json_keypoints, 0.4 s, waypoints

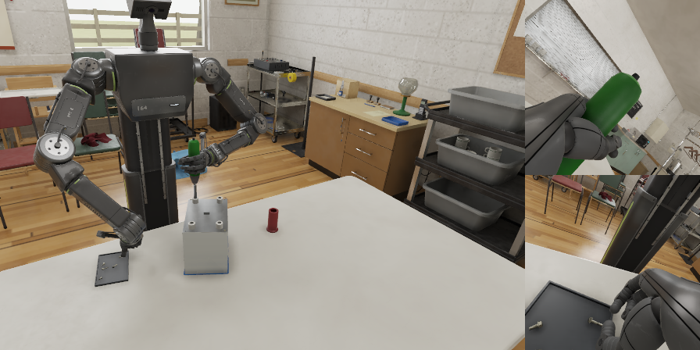R 335 -222 23, -10 -21 -97, -90 43 0, 4, tips 15 27 90, 15 51 92, 5 37 62, -8 34 56, -18 32 50. L 363 -18 334, 8 -99 10, -97 -10 -23, 0, tips 14 -45 102, 17 -65 105, 4 -38 104, -10 -50 102, -23 -51 91. Base. Camera 1340 -369 791, -74 51 -44, 54 84 5
{"right": {"points": [347.7, -196.4, 139.2, 346.1, -227.4, 22.6, 324.2, -216.9, 22.7], "thumb": [14.9, 27.3, 90.0], "index": [15.3, 51.5, 91.7], "middle": [5.3, 36.7, 62.0], "ring": [-8.4, 33.7, 55.6], "little": [-17.6, 32.5, 50.1]}, "left": {"points": [353.8, 101.1, 322.7, 353.1, -18.9, 332.1, 372.5, -17.0, 336.7], "thumb": [13.8, -45.0, 101.8], "index": [17.2, -65.0, 104.8], "middle": [3.7, -38.5, 104.4], "ring": [-10.3, -49.7, 102.4], "little": [-23.3, -51.0, 91.4]}, "base": [0.0, 0.0, 0.000]}

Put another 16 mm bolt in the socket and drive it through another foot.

{"right": {"points": [348.2, -196.2, 139.0, 346.5, -227.2, 22.4, 324.7, -216.8, 22.5], "thumb": [15.0, 26.7, 90.0], "middle": [5.3, 36.8, 62.1], "little": [-17.4, 32.5, 50.3]}, "left": {"points": [354.4, 101.2, 319.7, 353.4, -18.8, 329.7, 372.7, -16.9, 334.3], "thumb": [12.7, -70.7, 87.0], "index": [17.4, -57.3, 104.6], "middle": [4.7, -26.1, 97.8], "ring": [-10.3, -49.6, 102.4], "little": [-23.1, -50.3, 91.0]}, "base": [0.0, -0.1, 0.000]}
